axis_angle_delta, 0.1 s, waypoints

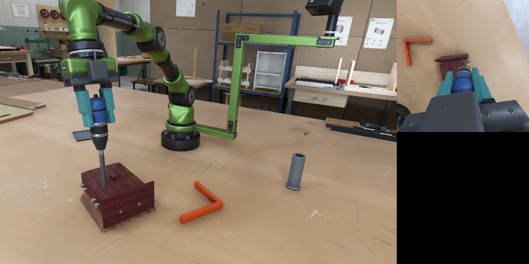R 543 104 274, 7 21 -97, 94 -34 0, 36. Camera 928 512 450, -85 -39 -35, -44 90 5

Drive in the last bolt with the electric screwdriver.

position: -0.2 -0.1 -2.0; rotation: -0.46 0.23 0.86 0.6; gripper: 2.6
